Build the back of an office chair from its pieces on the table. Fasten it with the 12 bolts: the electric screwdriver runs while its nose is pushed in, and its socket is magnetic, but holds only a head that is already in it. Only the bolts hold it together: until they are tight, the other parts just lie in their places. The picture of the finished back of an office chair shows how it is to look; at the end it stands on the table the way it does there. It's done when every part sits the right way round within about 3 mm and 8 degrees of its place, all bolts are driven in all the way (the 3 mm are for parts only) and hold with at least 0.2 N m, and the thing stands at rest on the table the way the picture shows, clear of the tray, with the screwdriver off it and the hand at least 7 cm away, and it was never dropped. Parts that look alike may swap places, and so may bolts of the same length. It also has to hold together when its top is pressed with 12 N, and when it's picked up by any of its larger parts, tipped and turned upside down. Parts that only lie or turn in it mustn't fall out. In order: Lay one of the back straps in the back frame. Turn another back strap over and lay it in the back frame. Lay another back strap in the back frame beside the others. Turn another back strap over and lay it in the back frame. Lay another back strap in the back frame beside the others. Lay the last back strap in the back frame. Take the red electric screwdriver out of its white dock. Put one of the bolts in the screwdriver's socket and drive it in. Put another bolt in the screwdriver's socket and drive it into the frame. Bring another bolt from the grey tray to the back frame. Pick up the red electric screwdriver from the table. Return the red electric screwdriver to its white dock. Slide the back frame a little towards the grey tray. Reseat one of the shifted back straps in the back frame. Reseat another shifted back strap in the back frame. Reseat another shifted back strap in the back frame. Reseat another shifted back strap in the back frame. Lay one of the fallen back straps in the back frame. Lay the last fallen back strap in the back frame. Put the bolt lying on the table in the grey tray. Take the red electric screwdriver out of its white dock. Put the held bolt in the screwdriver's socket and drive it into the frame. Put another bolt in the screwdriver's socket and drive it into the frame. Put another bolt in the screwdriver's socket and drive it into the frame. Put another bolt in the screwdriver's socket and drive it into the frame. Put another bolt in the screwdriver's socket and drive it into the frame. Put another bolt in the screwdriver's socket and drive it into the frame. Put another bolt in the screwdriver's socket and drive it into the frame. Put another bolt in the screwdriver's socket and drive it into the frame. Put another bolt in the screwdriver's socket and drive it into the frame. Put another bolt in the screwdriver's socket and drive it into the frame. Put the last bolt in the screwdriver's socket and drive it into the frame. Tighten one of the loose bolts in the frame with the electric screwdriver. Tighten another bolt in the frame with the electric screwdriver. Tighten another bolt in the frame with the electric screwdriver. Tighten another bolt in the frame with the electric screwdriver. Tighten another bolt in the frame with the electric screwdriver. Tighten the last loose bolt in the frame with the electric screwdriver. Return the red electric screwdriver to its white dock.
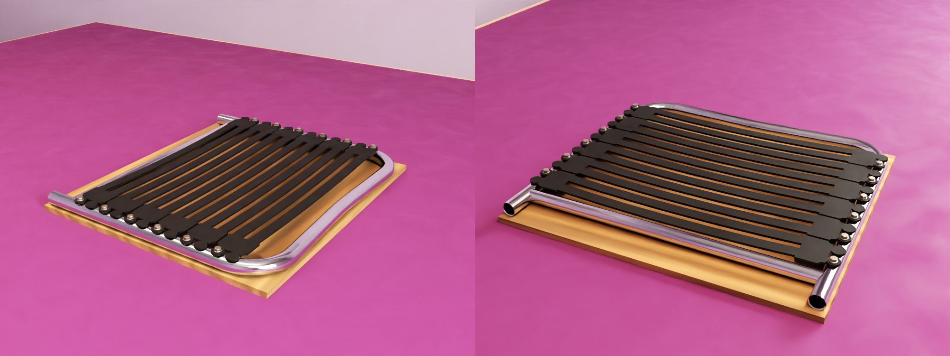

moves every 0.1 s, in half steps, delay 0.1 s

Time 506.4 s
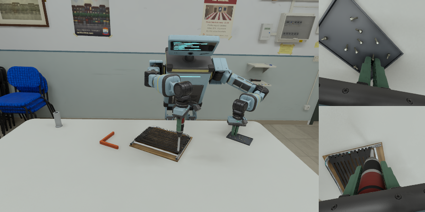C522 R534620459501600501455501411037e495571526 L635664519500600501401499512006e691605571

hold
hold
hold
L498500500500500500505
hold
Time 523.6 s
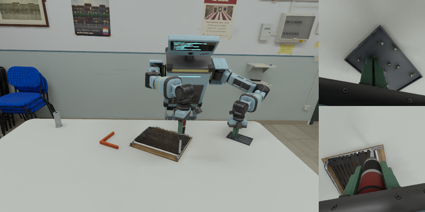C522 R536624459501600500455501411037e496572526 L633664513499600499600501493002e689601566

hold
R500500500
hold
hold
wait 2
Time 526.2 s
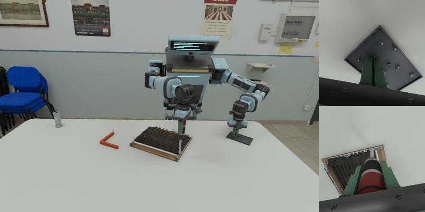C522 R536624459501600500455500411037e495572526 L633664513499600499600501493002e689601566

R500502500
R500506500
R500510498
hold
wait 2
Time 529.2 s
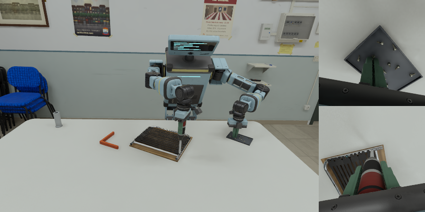C522 R536625459500600500455500411037e496573526 L633664513499600499600501493002e689601566

hold
hold
hold
hold
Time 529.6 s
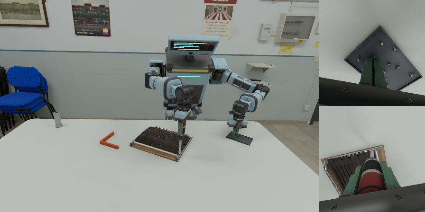C522 R536625459501600500455500411037e496573526 L633664513499600499600501493002e689601566

R500502500
R500498500
hold
hold
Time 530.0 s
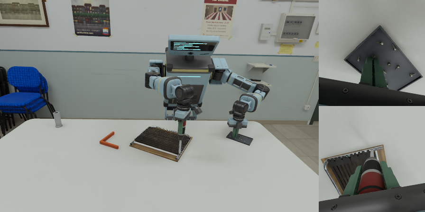C522 R536624459501600500455500411037e496573526 L633664513499600499600501493002e689601566

hold
hold
hold
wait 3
R500504500
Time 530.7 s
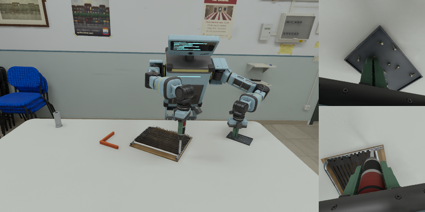C522 R536624459501600500455500411037e496573526 L633664513499600499600501493002e689601566

R500508500
R498506498
R498500498
hold
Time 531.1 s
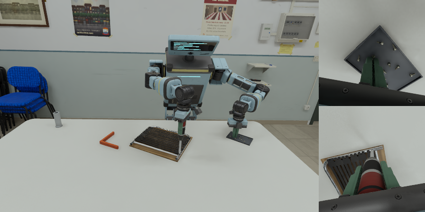C522 R536625459501600500455501411037e496573526 L633664513499600499600501493002e689601566

R500500500
hold
hold
hold
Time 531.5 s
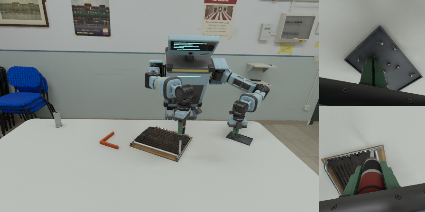C522 R536624459501600500455500411037e496573526 L633664513499600499600501493002e689601566

hold
hold
hold
L500500500500500500490
R500498500500496500500 L500496500
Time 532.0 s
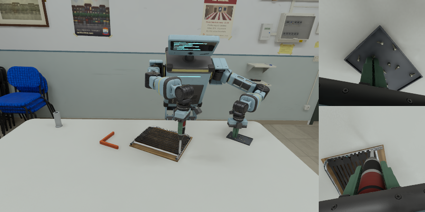C522 R536624459501600500455501411037e496573526 L633664513499600499600501493002e689601566

R500492500500494500500 L496488498498496502500
R502484502500494500500 L481482493496482506500
R504476504 L467482489495466510500
R507478507502504498500 L448484482493448519500
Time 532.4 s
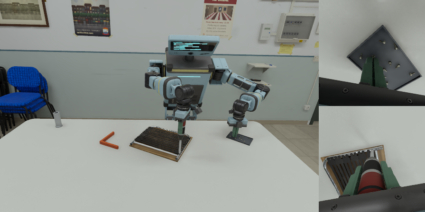C522 R536624459501600500458501409037e495572526 L631662512497600498600503499002e689601566

R509486511506514494500 L434486477494432527500
R516486519511528487500 L422490474497420532500
R522484528515540483500 L416494473499414536500
R527480536520550480500 L411492471505412540500
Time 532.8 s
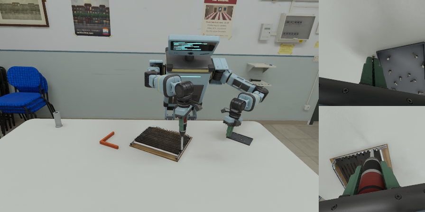C522 R538620462506600505449507414037e495571526 L617659507482598489586521546002e686605563

R531476542526556478500 L411488469510412545500
R533476541530558478500 L411488469514416547500
R535478541533556481500 L411488469518418549500
R535484537533548483500e478508502 L411486471522420552500
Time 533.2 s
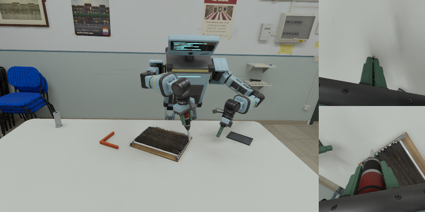C522 R545616470526595516422531445037e488573526 L598657500462590477530535589002e679614561

R533492533529540488500 L414486473524426554500e460546497
R526502526521528492500 L424486478526436550500
R522506520512516495500 L438484479523448542500
R513518515508508497500 L455496488519464533500
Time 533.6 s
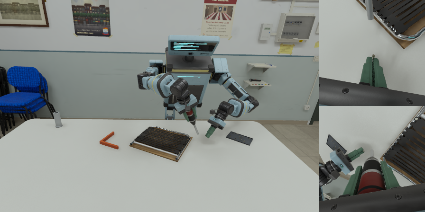C522 R552614478541588525414546479037e485574526 L580653494445577467467517593002e670624560

R511510507 L471494490512476521500
L488498497507488509500
hold
L500500500
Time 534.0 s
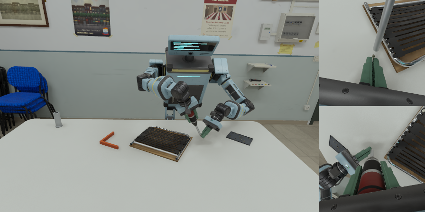C522 R554617480543586527414548484037e484577527 L573653492439570463448500585002e665629561

hold
hold
hold
R500498500
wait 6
R502502502
R506508504
R508510503
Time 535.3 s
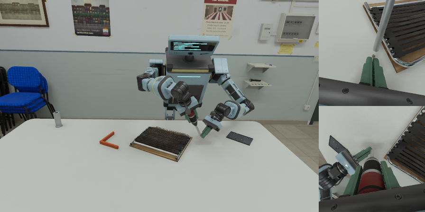C522 R554617480543586527414548484037e484577526 L573653492439570463448500585002e665629561

R506506504
R502502502
R500500500
R502498500494488494500
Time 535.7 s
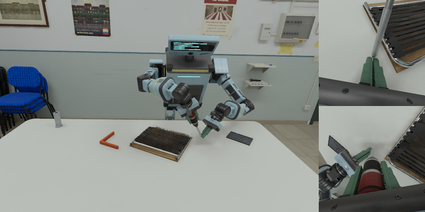C522 R555619480543586527414548484037e484578526 L573653492439570463448500585002e665629561

R504496502483466489500
R502496502477454486500
R500498500477452486500
R498500498477452486500
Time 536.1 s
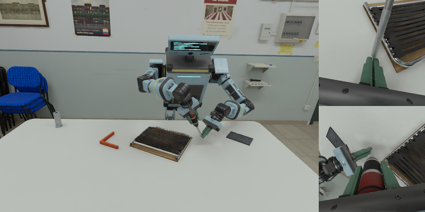C522 R556619481543586526423550461037e484579526 L573653492439570463448500585002e665629561

R502500500475452484500
R502498502475452484500
R500496504475450486500
R498498504475450486500
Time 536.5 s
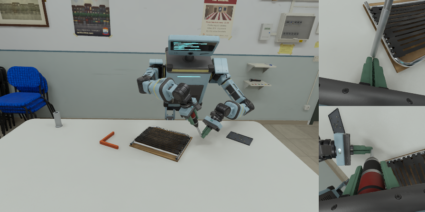C522 R557619480544586526450547427037e485580526 L573653492439570463448500585002e665629561

R498498504477452486500 L500498500
R498498504477452486500
R500498502477450486500
R502498502477450486500
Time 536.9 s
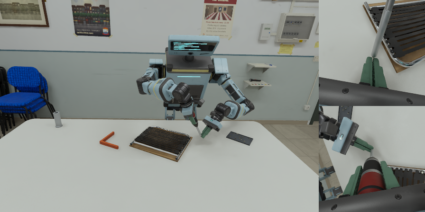C522 R557619481543586526486535407037e484582527 L573653492439570463448500585002e665629560

R502498502477452486500
R500500502475452486500
R498500502477452486500
R498500500485470491500
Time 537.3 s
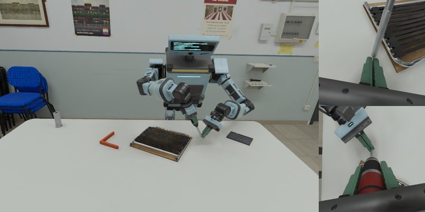C522 R557619482543586526525516405037e484583527 L573653492439570463448500585002e665629561

R500502500498496500500
R502500500504508504500
hold
R500500500
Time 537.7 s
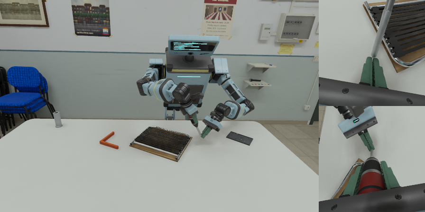C522 R557619482543586527535511407037e485583527 L573653492440571463448500585002e665629560

R500500500500502500500
hold
hold
hold
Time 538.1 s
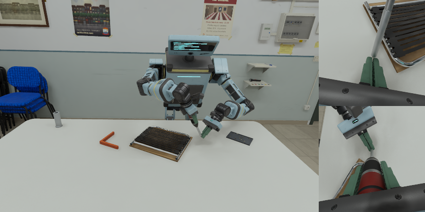C522 R557619482543586527534512407037e485583527 L573653492440571463448500585002e665629560

hold
R500500500500502502500
R500500500509520507500
R498500498521542512500
R498500496525554516500
R500500498528556518500
